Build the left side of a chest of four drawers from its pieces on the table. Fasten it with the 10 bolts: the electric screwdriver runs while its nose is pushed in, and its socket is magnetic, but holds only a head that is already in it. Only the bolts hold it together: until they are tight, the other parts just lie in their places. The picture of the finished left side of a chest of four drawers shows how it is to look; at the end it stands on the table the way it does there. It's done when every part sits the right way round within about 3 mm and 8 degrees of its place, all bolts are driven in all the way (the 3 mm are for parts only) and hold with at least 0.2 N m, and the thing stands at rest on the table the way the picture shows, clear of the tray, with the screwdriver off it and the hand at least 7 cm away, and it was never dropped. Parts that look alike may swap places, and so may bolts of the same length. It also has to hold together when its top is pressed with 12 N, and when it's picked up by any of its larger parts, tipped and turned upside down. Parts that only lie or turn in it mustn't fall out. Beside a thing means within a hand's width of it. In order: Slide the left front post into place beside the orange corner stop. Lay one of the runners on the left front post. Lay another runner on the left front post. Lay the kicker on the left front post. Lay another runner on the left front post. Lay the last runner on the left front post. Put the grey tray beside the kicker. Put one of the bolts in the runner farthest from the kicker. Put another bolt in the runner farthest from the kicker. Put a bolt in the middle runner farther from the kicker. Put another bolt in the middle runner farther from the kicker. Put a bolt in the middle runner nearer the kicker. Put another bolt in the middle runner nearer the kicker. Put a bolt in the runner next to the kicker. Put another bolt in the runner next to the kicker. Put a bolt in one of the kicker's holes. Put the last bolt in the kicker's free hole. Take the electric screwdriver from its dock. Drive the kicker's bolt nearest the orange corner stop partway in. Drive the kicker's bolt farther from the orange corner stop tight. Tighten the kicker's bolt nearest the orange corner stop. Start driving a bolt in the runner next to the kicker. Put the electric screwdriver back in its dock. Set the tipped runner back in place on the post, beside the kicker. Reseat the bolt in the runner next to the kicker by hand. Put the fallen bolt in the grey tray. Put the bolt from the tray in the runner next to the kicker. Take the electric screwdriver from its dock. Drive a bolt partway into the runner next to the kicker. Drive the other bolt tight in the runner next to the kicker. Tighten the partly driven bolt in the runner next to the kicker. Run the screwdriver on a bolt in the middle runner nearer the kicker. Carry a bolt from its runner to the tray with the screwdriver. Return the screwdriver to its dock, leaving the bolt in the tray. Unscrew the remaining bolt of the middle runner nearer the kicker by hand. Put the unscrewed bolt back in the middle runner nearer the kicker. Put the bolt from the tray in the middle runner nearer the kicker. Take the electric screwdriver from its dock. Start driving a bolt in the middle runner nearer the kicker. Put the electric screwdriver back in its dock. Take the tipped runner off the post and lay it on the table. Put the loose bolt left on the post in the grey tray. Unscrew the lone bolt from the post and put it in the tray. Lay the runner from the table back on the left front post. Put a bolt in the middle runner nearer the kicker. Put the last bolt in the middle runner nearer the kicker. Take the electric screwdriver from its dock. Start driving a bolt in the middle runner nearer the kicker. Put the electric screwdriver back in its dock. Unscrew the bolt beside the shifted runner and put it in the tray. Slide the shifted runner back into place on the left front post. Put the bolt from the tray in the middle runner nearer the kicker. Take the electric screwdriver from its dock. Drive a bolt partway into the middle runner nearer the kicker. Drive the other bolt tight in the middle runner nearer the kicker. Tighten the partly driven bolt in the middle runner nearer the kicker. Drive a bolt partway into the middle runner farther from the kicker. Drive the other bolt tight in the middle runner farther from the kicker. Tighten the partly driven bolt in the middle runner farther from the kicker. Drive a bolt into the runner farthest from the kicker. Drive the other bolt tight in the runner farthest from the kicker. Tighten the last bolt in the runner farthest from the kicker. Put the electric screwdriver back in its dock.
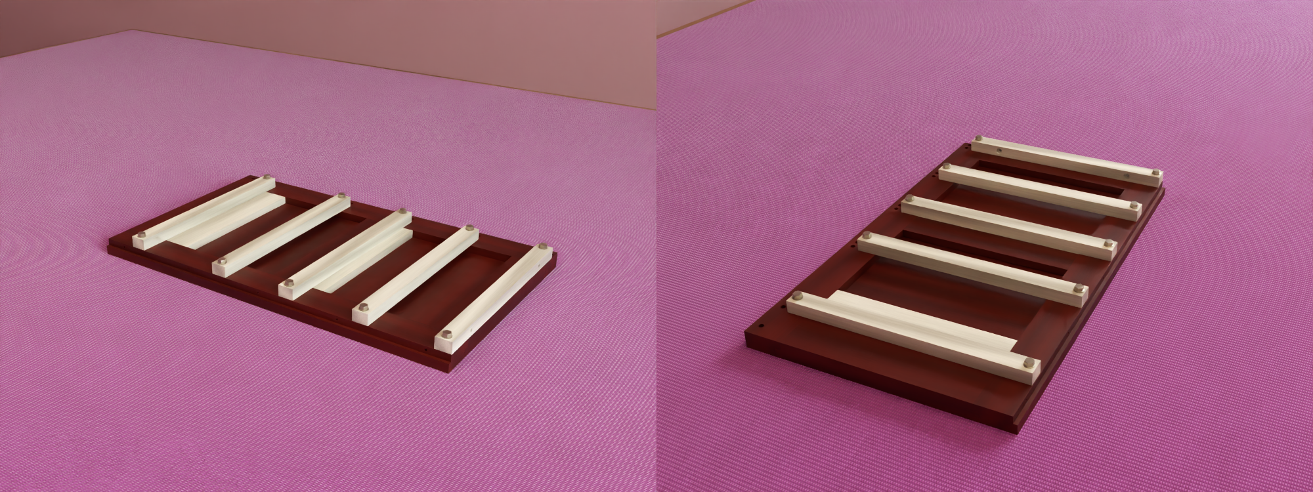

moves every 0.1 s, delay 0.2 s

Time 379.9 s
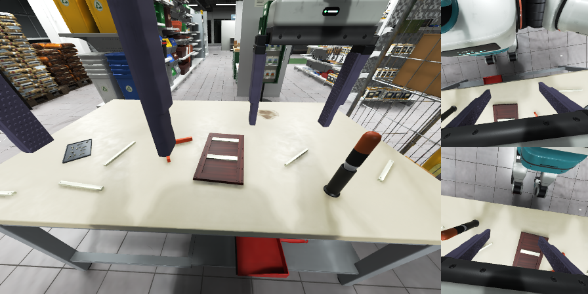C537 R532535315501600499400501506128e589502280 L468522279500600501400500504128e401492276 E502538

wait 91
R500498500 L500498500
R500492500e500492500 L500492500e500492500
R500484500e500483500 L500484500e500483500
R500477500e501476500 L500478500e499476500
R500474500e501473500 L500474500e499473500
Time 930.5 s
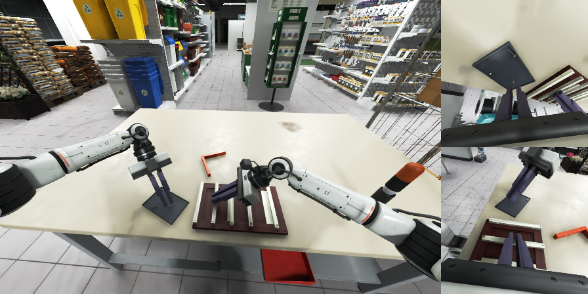C538 R491623328425566505507501600009e596579273 L450622324539575447579502561011e394558291 E504538

L499500501
hold
hold
hold
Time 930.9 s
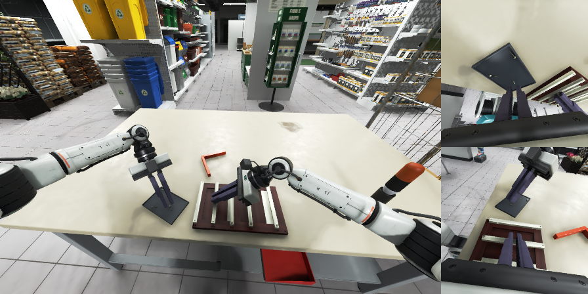C538 R491624328425566505507501600009e596579273 L450623324539576447579501561011e394558290 E504538

hold
hold
hold
hold
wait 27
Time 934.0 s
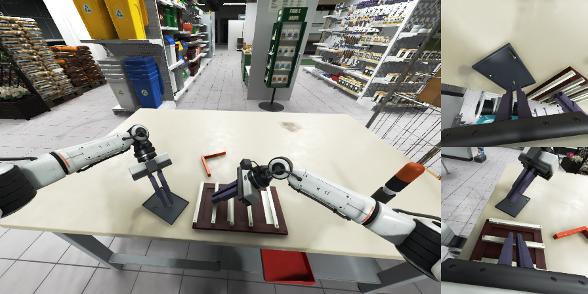C538 R491624328425566505507501600009e596579273 L450623324539576447580501561011e394558291 E504538

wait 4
L500502500
L500507500500502500500
L500510500500503500500
L500509500
L500506500
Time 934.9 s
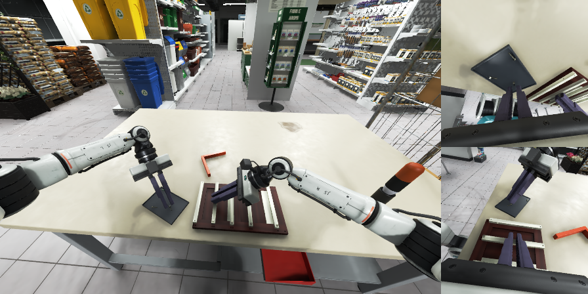C538 R491624328425566505507501600009e596579273 L450625324538576447581501559011e395559291 E504538

L500504500
L500503501
L500503501
L500502500
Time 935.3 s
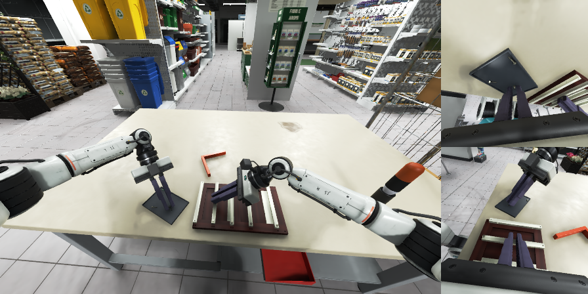C538 R491624328425566505507501600009e596579273 L450627324538576446581501559011e396560291 E504538

L500502500
L500502500500500500489
hold
hold
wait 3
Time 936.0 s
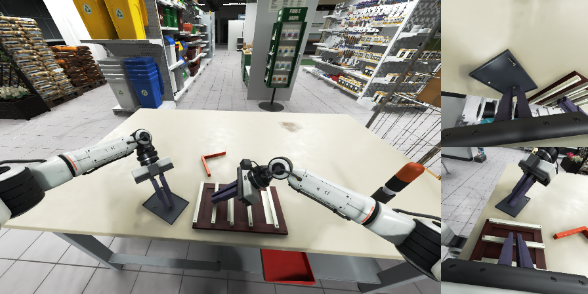C538 R491624328425566505507501600009e596579273 L450628324538576446581501558011e396560291 E504538

hold
hold
hold
hold
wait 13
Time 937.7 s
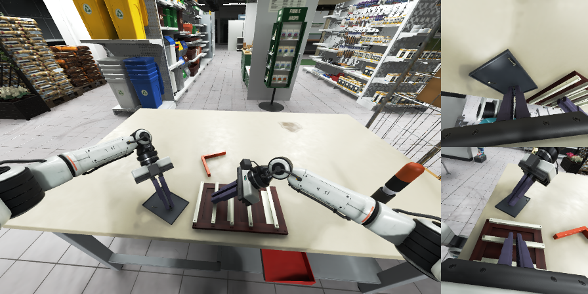C538 R491624328425566505507501600009e596579273 L450628324538576446581501558006e396560291 E504538

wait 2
L500498500
L500489500
L502482501501502499500
L504482503503505497500
L507487504506508495500
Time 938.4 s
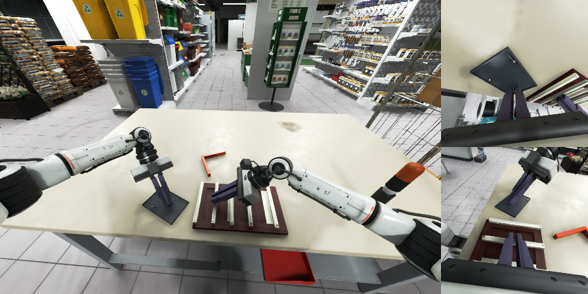C538 R491623327425566505507501600009e596579272 L450625324537576447581501558006e396559291 E504538

L510492506509511493500
L511497507510512492500
L512499507511513492500
L512499507511514492500
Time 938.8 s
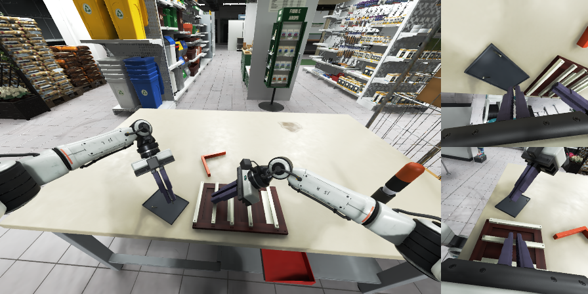C538 R491623328425566505507501600009e596579273 L454620326537578450588488546006e396557292 E504538

L512499508511514492500
L511499508511513492500
L511499507511513492500
L512499507511514492500
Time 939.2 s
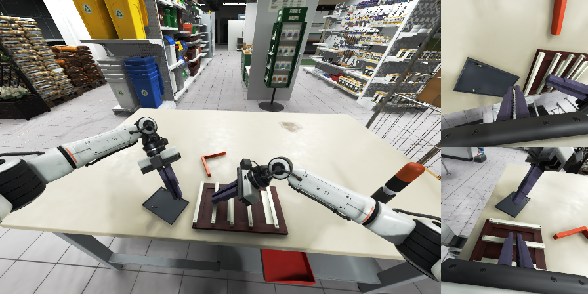C538 R491624328425566505507501600009e596579273 L459619330537582455593471524006e397557293 E504538

L512500507511514493500
L512499508511514493500
L512499508511514494500
L512499507512515494500
